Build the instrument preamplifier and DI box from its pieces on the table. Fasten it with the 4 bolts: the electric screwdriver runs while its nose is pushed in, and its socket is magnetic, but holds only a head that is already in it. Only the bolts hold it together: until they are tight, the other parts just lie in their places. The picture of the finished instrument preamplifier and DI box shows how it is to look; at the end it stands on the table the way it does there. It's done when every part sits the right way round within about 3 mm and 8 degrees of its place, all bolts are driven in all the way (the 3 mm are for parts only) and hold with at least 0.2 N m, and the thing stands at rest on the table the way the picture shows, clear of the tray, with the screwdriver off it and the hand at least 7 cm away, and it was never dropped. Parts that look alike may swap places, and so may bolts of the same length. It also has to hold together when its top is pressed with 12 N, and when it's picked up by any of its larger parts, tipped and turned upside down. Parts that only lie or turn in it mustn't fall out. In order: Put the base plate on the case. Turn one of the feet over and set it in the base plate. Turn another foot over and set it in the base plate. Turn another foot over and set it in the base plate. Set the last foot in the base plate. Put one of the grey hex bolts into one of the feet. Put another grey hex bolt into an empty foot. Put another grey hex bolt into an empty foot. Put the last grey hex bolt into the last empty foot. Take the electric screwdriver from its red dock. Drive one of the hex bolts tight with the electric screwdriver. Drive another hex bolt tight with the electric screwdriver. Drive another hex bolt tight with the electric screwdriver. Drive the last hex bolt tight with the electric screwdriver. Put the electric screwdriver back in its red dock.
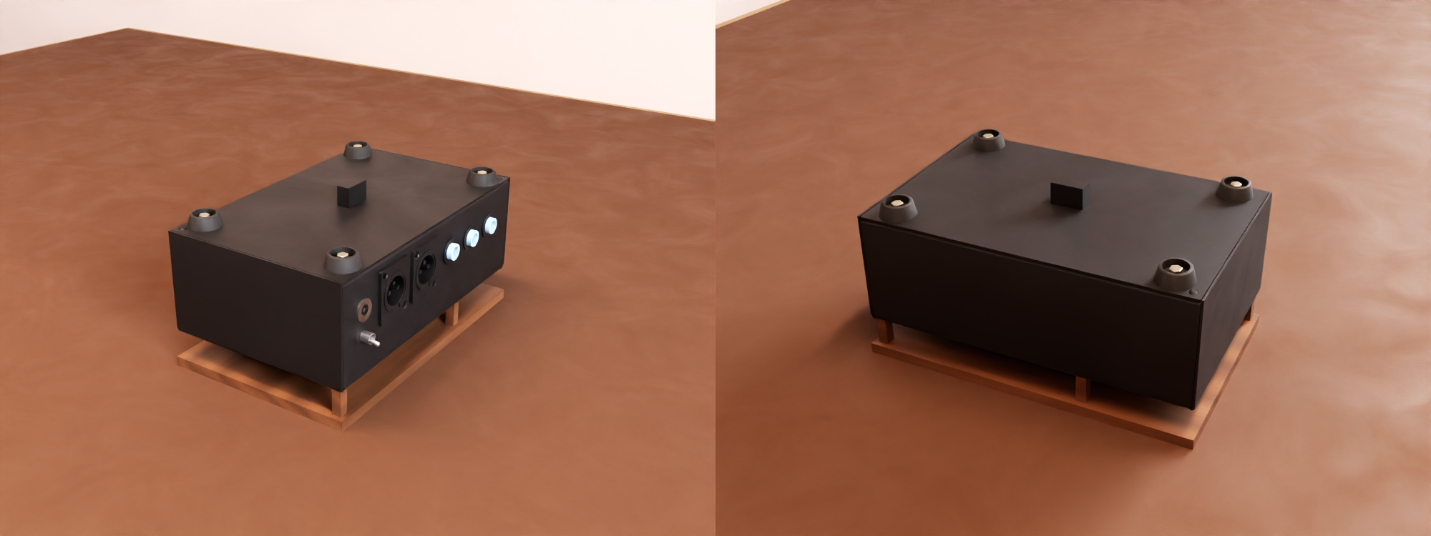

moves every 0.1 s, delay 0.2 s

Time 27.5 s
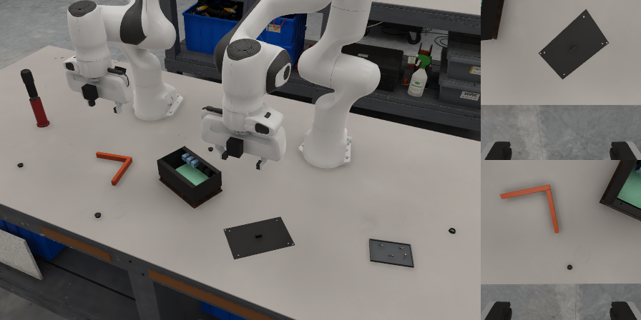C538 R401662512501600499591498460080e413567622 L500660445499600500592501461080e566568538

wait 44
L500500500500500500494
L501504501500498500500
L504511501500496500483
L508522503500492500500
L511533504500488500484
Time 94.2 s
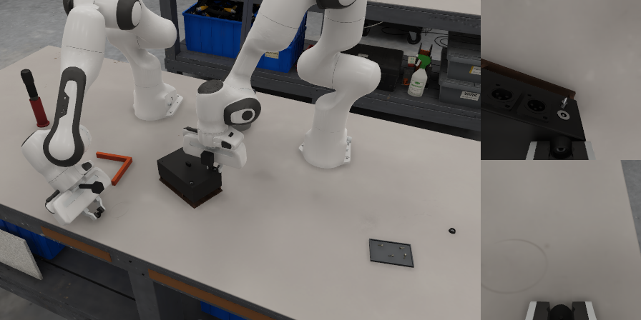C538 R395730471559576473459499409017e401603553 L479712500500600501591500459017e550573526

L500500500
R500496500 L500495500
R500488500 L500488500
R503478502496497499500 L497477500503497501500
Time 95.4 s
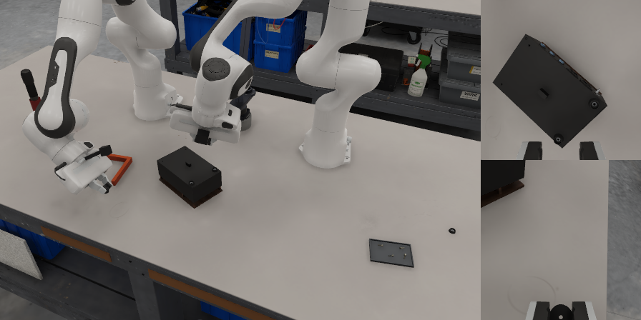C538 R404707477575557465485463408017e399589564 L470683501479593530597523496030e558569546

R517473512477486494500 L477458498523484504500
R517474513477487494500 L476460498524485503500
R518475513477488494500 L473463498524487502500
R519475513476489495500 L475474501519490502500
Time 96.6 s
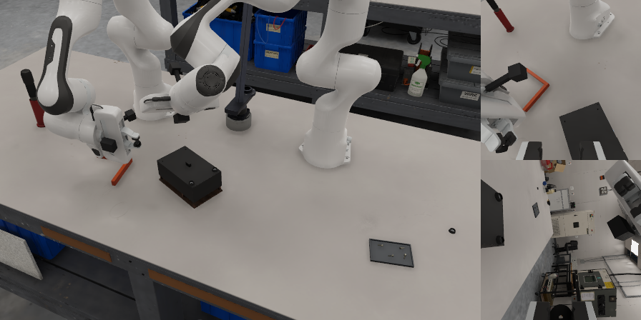C538 R428677494596503471500400490017e397579578 L450659504455564562588519544030e557569537

R522483517474500493500
R523484517474501493500
R523485517475502493500
R521487516477502494500
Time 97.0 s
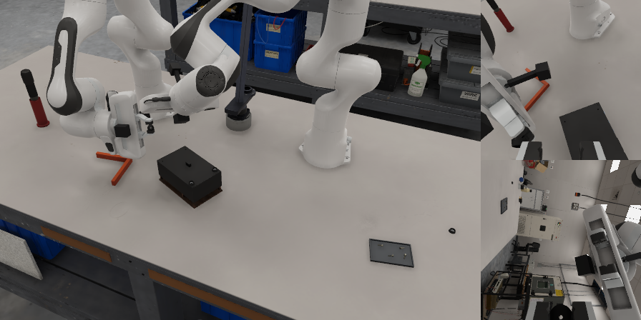C538 R438670501595483474491405529017e398578580 L450659504455564562588519544030e557569537

R518490513481502495500
R513492509486501495500
R509495507490500496500
R506497505494500498500
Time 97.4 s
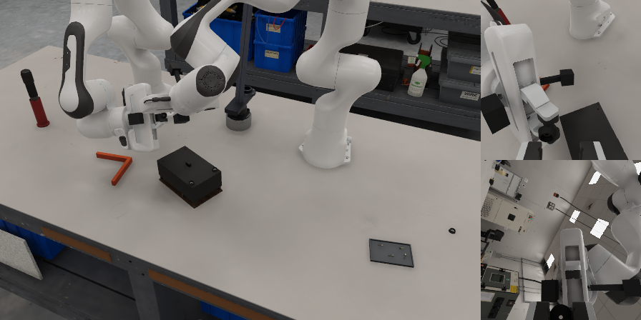C538 R446664507593468479486420558017e399578580 L450659504455564562588519544030e557569537

R504497503496501499500
R502498502 L499500500
R501499501499500500500
R500500500
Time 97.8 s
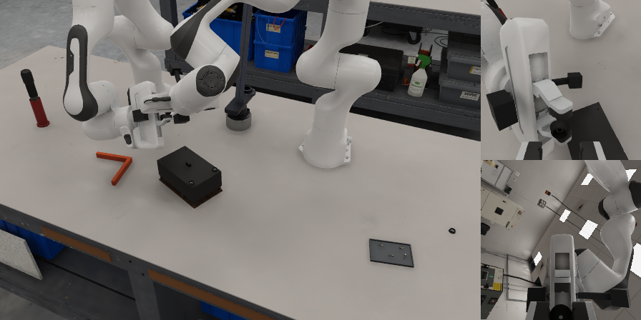C538 R449663509591464482484426565017e400579579 L450659504455564562588519544030e557569537

hold
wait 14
L500501501
L498504504500501499500
L496506506
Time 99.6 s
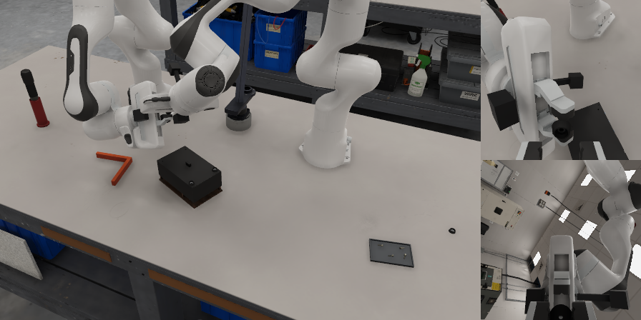C538 R449663509591464482484426565017e400579579 L449659504455564562588519544030e557569537

L495507506500501499500
L496506505
L497504505
L498502503
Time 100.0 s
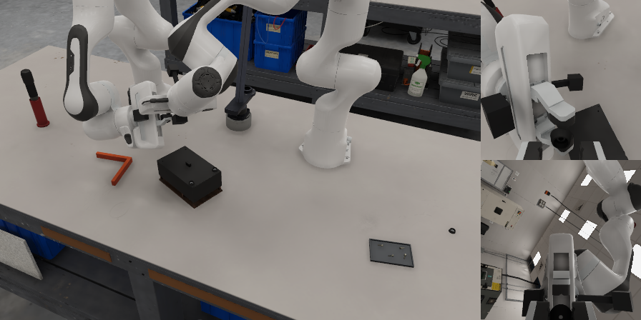C538 R449663509591464482484426565017e400579579 L448661506456564563588518543030e556570535

hold
hold
L500500501500500500470
hold
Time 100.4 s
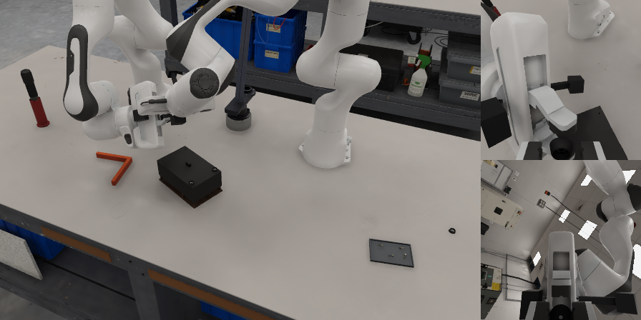C538 R449663509591464482484426565017e400579579 L447662507456564563588518543030e556570534

hold
hold
hold
hold
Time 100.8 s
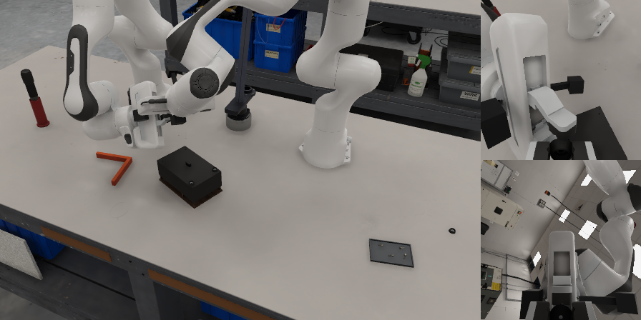C538 R449663509591464482484426565017e400579579 L447662508456564563588518543017e556570535

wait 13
R500500500500500500514
R500500500500500500511
hold
hold
R497501500 L501498497
R490504502 L504494493
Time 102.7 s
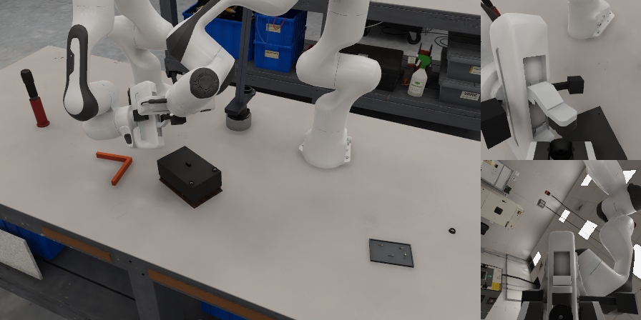C538 R449663509591464482484426565028e400579579 L447662508456564563588518543017e556570535

R481506502500500503500 L504497491495503499500
R471508499502500509500 L498512497486508498500
R464507496503499516504 L491527504479512498500
R460506493505499522500 L487536509476513497500
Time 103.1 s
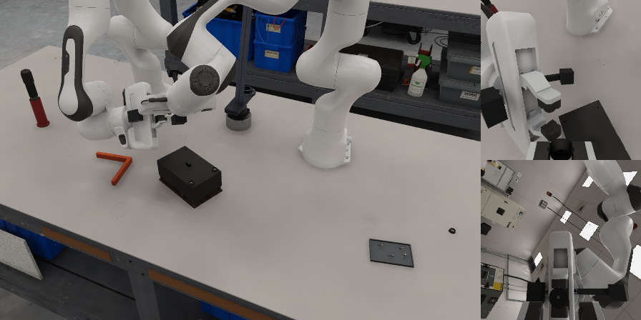C538 R443665510593467482486425565028e398579579 L448662505459568561590519539017e556570535

R460504491505500526500 L487539509475514497500
R460503490505500528500 L488541509476515496500
R460503490506500529500 L489541508477516495500
R459503489506500529500 L490541507477517494500
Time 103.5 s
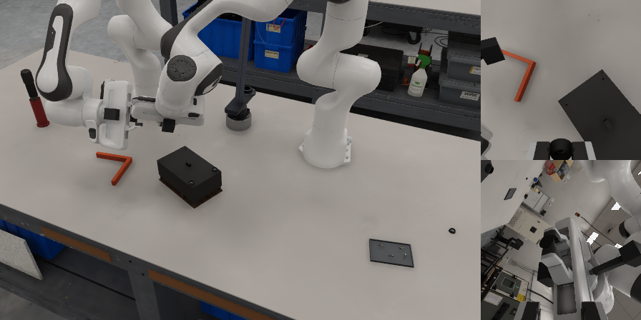C538 R426667507598499481511420559032e398575587 L443677508473587542596524512017e552572530

R454497484505501528500 L496548515477521489500
R503499501500500498500 L501500499499501500500
hold
hold
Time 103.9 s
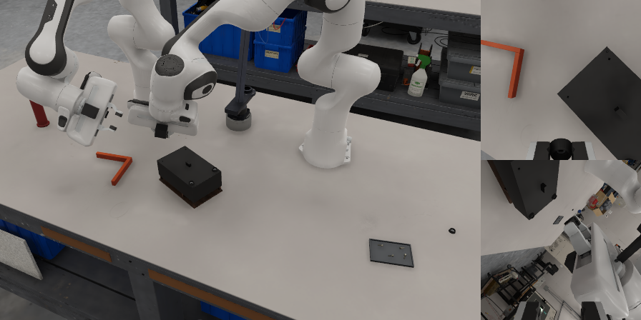C538 R410668503591537482541427554032e400571596 L440685508479593530598522499017e547575525

hold
R506502501 L498498498
hold
hold
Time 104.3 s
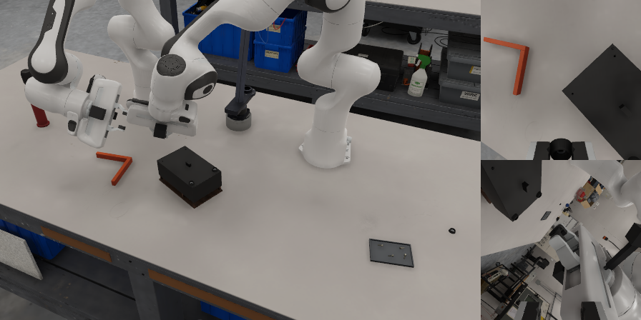C538 R417670506595525483530422555032e399572594 L439683506475592530597525501017e547575525

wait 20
R505500502
R505499502
hold
R506500501
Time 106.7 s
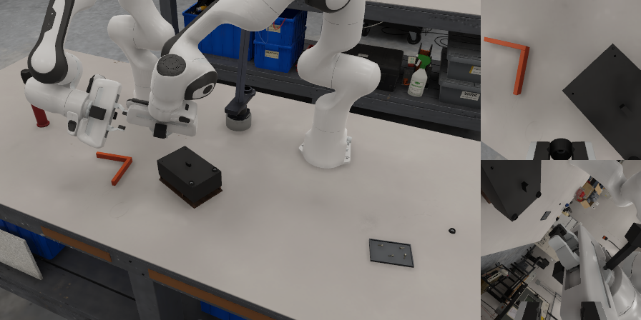C538 R416670506595524483530422555032e399572594 L439683506475592530597526501017e547575525

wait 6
R505500501 L499498498
R502495500500499502500 L500492496
R496490499501499506500 L500491496499498497500
R484488495502499514500 L498503500494498494500
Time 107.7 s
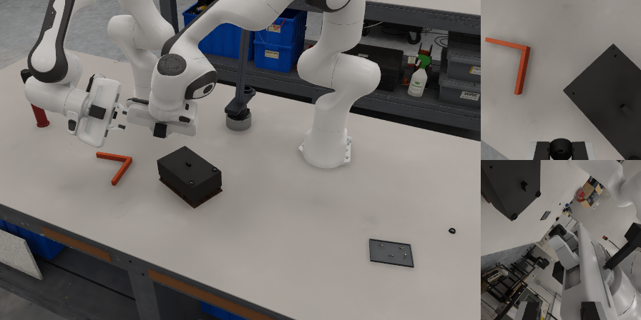C538 R417669506595525483530422555032e399572594 L439682506475592530597526501017e547575526

R471489491504500521500 L497521507489499491500
R462491489505500525500 L495536511486500489500
R460494489505500527500 L494542512485500489500
R459497489505499527500 L496541511486500490500
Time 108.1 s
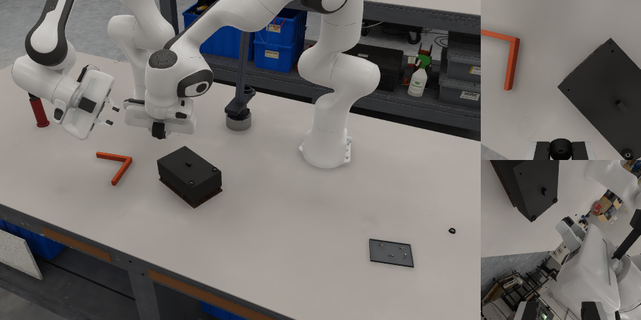C538 R407664504588546485547428551032e401570600 L439686507484597520599516501017e545575525

R459499489505499527500 L497534508488501493500
R458503488505500527500 L498526504492501496500
R458505488505500527500 L499519503496500498500
R458509488505499526500 L499512501
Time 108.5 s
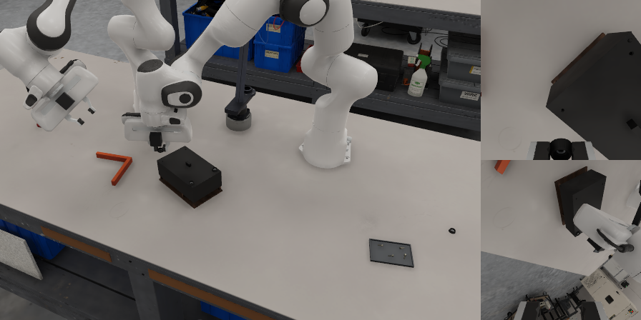C538 R389663499564576490571447547032e402569602 L437702510498600502600502499017e534582522

R459512488505499526500 L500508500
R461514489505500526500 L500505500
R465513491504500524500 L500504500
R472511493504500519500
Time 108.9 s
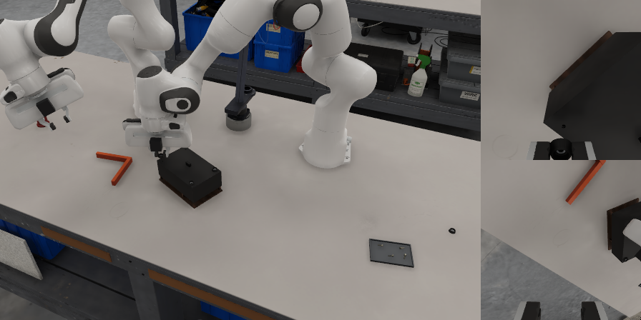C538 R372666494531595496586474544032e401570598 L437707511499600500600501499017e530584522

R480509494503500514500
R487506496502499510500
R491505498501499507500
R494503498501500504500
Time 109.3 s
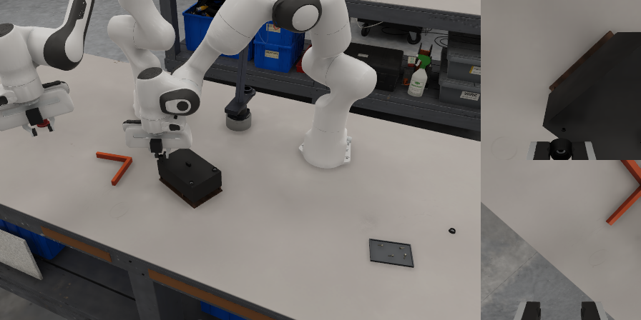C538 R360669491507600500590494543032e399572594 L437708511499600500600501499017e530585521

R496502499501500503500
hold
hold
hold
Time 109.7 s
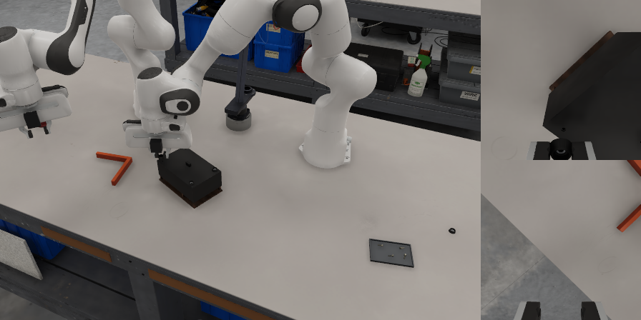C538 R358670490501600502590499544032e399573592 L437707511499600500600501499017e530585521

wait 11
L501502501
L501506501
L501508501
L501508501
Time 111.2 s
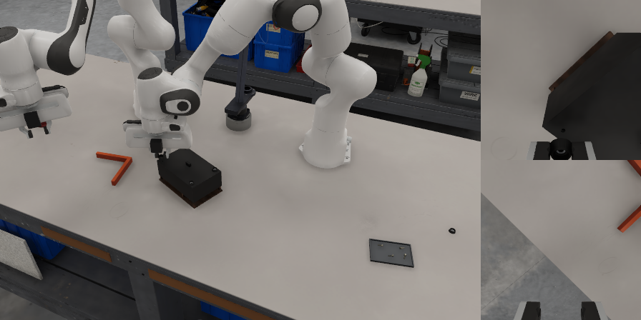C538 R358670490501600502590499544032e399573592 L437708511499600500600501499017e530585521

L501506501
L501505501
L500503500
hold
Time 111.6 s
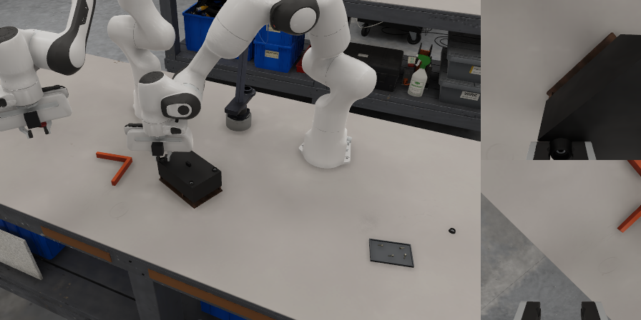C538 R358670490501600502590499544032e399573592 L437711511499600500600501499017e528586521

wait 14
L500500500500500500514
L500500500500500500510
hold
hold
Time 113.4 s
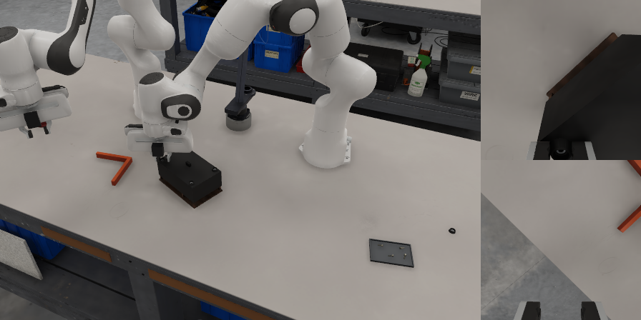C538 R358670490501600502590499544032e399573592 L437712511499600500600501499017e528587520

hold
L500493500
L502486497
L508482485500499500500
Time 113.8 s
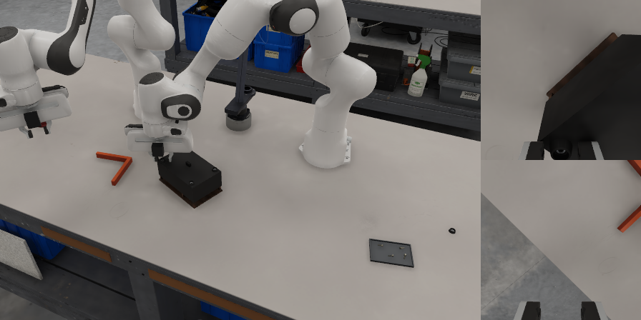C538 R358670490501600502590499544032e399573592 L437712511499600500600501499027e528587520

L516485470500498499500
L521489458500496499500
L524493454500496500500
L526496452500496500500
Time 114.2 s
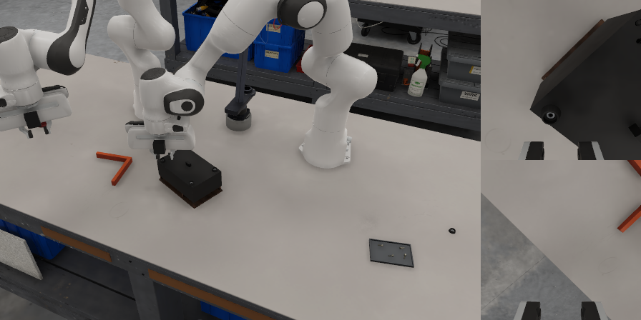C538 R358670490501600502590499544032e399573592 L441705505499600500600501501027e533583521

L526497453501496500500
L527497453500496500500
L530497453500496500500
L532498456500496499500
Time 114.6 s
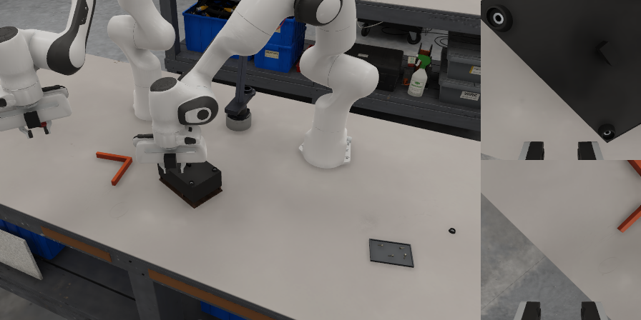C538 R358670490501600502590499544032e399572592 L451703485499600500600501506027e539581518

L533498458500496499500
L535498459500496500500
L537498460500495500500
L538499462500495500500
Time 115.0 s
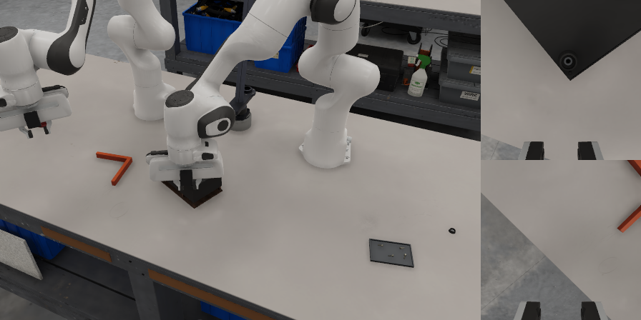C538 R358670490501600502590499544032e399573592 L465702466499600500599501512027e545579515

L540500464500496500500
L542500465500496500500
L544500467500496499500
L545500470500496499500
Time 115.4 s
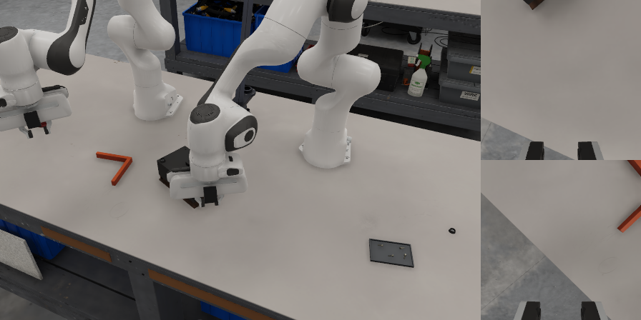C538 R358670490501600502590499544032e399573592 L481702450499600501598501518027e550578513

L547499472500496500500
L548499474499496500500e517498496
L550500476499496500500
L550501478500496500500
